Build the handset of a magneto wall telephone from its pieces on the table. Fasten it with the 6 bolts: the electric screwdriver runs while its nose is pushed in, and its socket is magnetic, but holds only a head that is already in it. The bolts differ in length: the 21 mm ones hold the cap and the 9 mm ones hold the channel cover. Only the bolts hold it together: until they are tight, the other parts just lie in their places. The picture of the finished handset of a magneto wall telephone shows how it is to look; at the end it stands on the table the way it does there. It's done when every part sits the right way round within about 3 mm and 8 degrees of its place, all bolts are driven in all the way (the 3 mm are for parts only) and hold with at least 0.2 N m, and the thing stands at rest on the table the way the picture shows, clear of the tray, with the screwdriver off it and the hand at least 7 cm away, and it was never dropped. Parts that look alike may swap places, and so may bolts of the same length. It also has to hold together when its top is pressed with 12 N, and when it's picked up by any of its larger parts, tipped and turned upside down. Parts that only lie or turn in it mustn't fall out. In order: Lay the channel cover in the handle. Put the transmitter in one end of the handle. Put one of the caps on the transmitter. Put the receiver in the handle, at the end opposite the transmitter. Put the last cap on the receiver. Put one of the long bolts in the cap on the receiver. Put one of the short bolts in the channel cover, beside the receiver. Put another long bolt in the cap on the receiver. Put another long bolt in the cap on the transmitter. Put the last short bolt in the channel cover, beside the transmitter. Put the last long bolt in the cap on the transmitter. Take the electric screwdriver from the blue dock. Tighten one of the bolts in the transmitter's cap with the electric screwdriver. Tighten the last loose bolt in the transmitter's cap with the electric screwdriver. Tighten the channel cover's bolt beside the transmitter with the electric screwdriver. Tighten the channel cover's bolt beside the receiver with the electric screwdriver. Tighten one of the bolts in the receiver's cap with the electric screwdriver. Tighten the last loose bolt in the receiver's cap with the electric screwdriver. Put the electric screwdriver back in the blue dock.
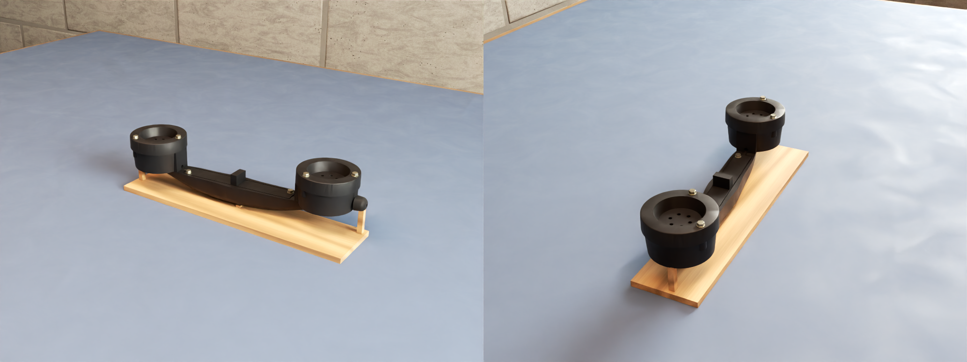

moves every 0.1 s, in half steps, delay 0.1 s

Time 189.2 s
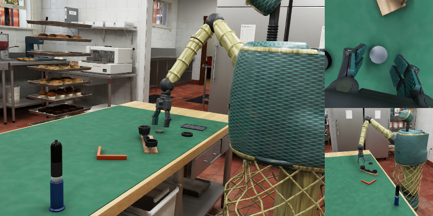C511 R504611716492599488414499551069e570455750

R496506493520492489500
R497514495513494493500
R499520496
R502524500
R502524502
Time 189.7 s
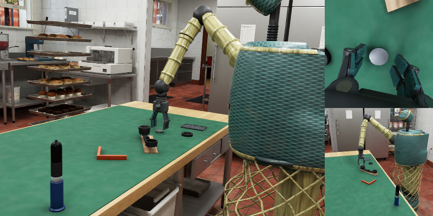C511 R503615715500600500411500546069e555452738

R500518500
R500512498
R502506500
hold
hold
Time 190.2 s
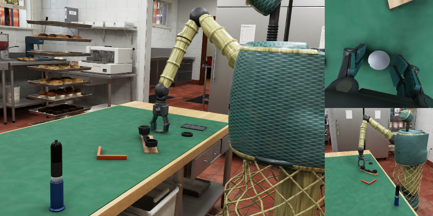C511 R503619715500600500411500546069e552454738

hold
hold
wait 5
R500500498502500500460
R500500498502500500460
R500500500500500500460
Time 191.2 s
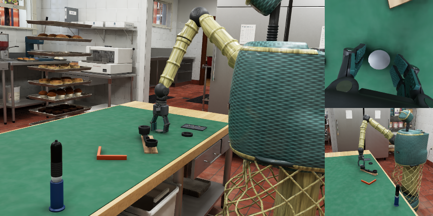C511 R503619715500600500411500546052e552453736

R500500500500500500490
R500500500500500500490
R500500498500500500490
hold
R500500500
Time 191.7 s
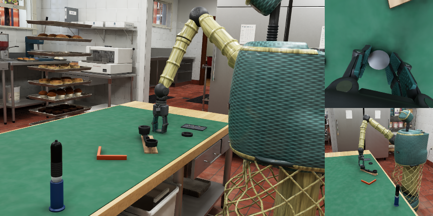C511 R503619715500600500411500546047e552453737

hold
hold
hold
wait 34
R500494500
R500486498
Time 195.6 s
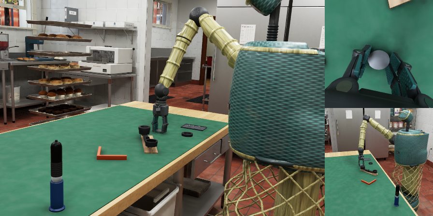C511 R503619715500600500411500546047e552453737

R498472492
R496456480500504500500e529478500
R491446461500508500500
R488442439500510500500
R483444424500512500500
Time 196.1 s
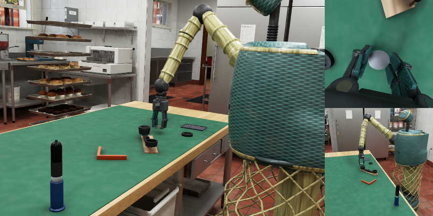C511 R502609709499600500413499550047e557445733

R482450414500514498500
R482456410500514500500e481466443
R481462406500514500500
R478468404498514500500
R476474405498514500500
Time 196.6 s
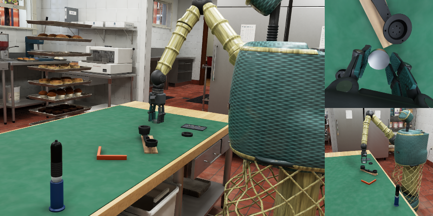C511 R497596685500600501421499561047e551435714

R476480405500516500500
R476486403500516500500e464490430
R475492401498514500500
R476496405498514500500
R476500405498514500500
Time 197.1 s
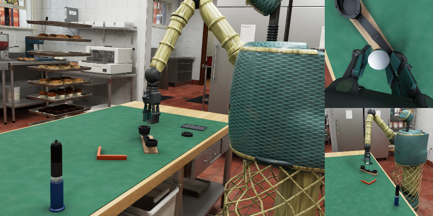C511 R490592658500600502430499572047e540432692

R477504401498514500500
R478510404500514500500
R480514410500514500500
R485514424498512500500
R488510447498508500500
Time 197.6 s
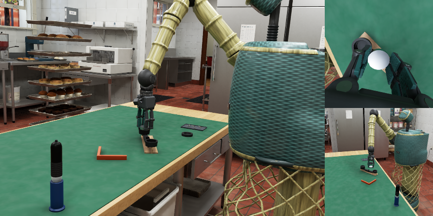C511 R484595633501600502441499580047e531434670

R495506470498504500500
R497502488
hold
hold
hold
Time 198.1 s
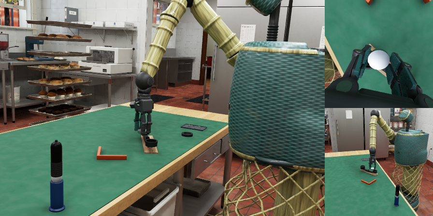C511 R483596627500600501443499582047e529435667

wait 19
R502500500
R508504500498500502500
R516506500497500505500
R527510502495500507500
R533516503494500508500
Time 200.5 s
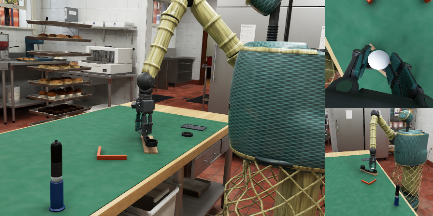C511 R486597627498600499443499582047e530433664

R537520502494500510500
R533520501494500510500
R524518499495500507500
R515516501
R508514500498500500500
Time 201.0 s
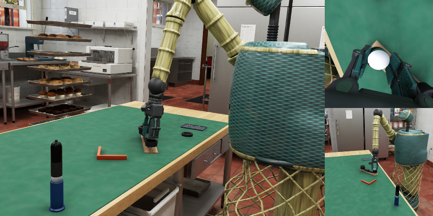C511 R494602627490599494443499582047e531432653

R502508500
hold
hold
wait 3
R500500500
R500502500
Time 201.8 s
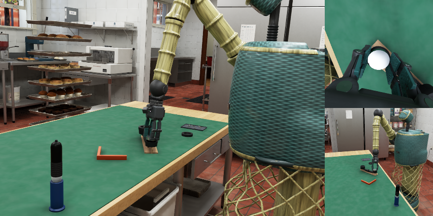C511 R494604627490599493443500582047e531432653

R500504500
R500506500
hold
R500504500
R500504500
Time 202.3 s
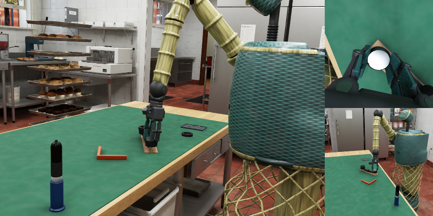C511 R494605627490599493443500582047e530433652

R500504500
R500500500
hold
hold
hold
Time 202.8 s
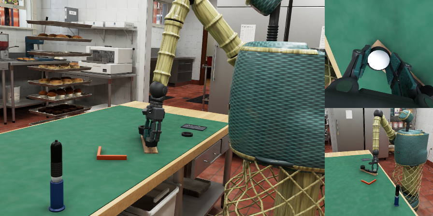C511 R494606627490599493443500582047e529433652

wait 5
R502500502
R504500501
R504500501
R502500500503498497500
R500500500506496492500
R498500500506502490500
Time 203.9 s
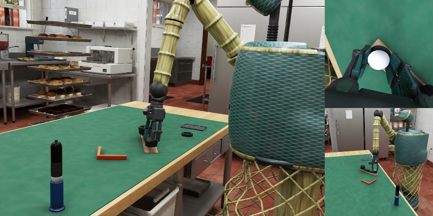C511 R495606628492600495442499581047e529434652

R500502500506506490500
R500502500505500493500
R500500500502492498500
R500500500500492500500
R500500500500498500500
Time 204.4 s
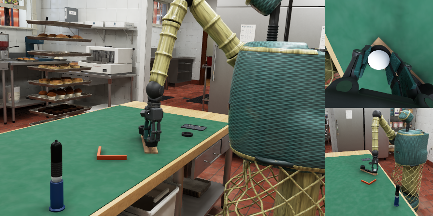C511 R495606628498600499441500580047e527435656

R500500500500506500500
R500500500500512500500
R500500500500510500500
hold
R500500500500496500500
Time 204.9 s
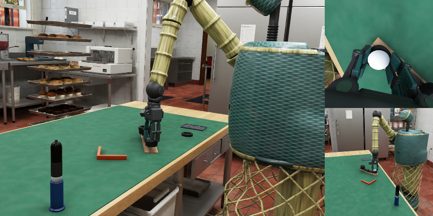C511 R495606628498600499445500584047e527435655

R500500502500492500500
R500502502
hold
hold
hold
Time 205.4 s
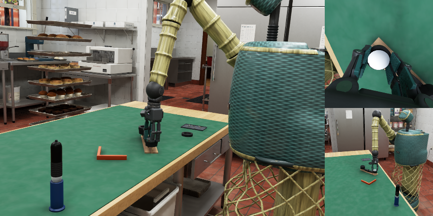C511 R495606628498600498442500582047e527436656

hold
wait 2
R502500500502500500514
R502500500502500500509
R500500500
hold
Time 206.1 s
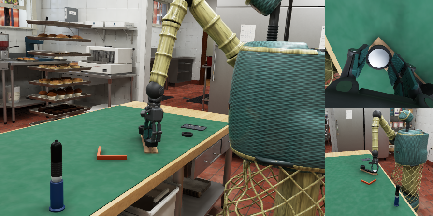C511 R495606628498600499442499582056e527436655

hold
R500496500500500498500
R500494498502500498483
R500494498502500498500
R499494494502500498476
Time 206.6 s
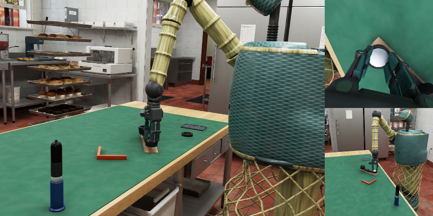C511 R495606628499600500442500582039e527436657

R496496493
R496500493500500500488
R499502494
R499500494
hold
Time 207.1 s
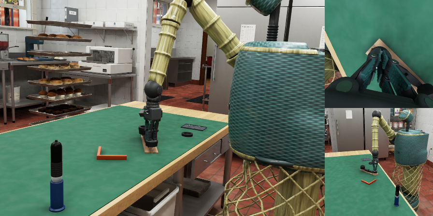C511 R494605626500600500442500582006e527436656

hold
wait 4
R500504500
R500506500
R500506500
R500504500
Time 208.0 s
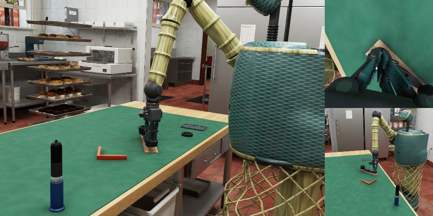C511 R494606626500600500442500582006e526436656

R500504500
hold
R500502500
R500500500
hold
hold
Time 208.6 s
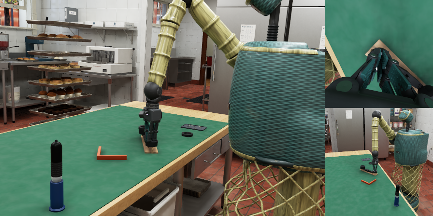C511 R494607626500600500442500582006e526437655

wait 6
R502498500
R502496500
R500490500500500500506
R500482500
R500476498500500500526
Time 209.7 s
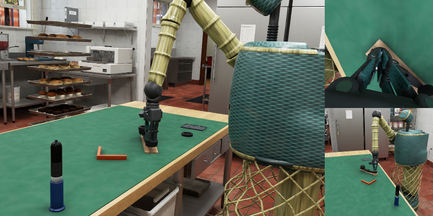C511 R494605626500600500442500582006e527435657

R498472498
R498472500500500500540
R500472500500500500540
R500472500500500500540
R500472500500500500529
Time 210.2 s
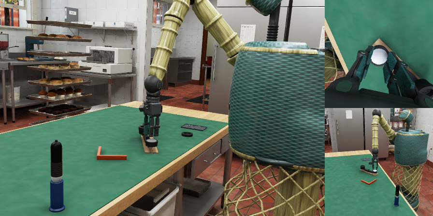C511 R494598626500600500443500582045e533431661

R500478500500500500538
R502484500
R502492500
hold
R500500500
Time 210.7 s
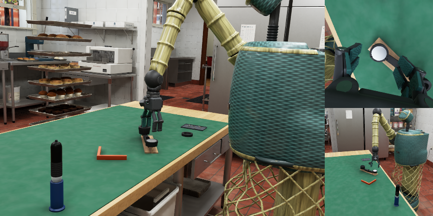C511 R494593626500600500442500582085e535429663

hold
hold
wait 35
R502500502
R507500511500494500500
R514500526498486502505
